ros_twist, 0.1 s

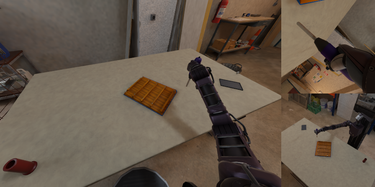R 631 -415 200, 45 -88 -17, 85 48 -21, 0, tips 13 44 99, 19 47 102, 4 29 99, -10 41 102, -22 38 89. Base. Head -5 45. Camera 135 -11 513, 70 -6 -72, -9 -100 0

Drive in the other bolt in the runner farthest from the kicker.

twist: {linear: {x: 0.000, y: 0.000, z: 0.000}, angular: {x: 0.00, y: 0.00, z: 0.00}}
gripper: {position: 0.000}
thumb: {thumb_x: 0.000, thumb_y: 0.000, thumb_z: 0.000}
index: {index_x: 0.000, index_y: 0.000, index_z: 0.000}
middle: {middle_x: 0.000, middle_y: 0.000, middle_z: 0.000}
ring: {ring_x: 0.000, ring_y: 0.000, ring_z: 0.000}
little: {little_x: 0.000, little_y: 0.000, little_z: 0.000}
cmd_vel: {linear: {x: 0.095, y: 0.024}, angular: {z: 0.01}}
head: {pan: 0.00, tilt: 0.00}
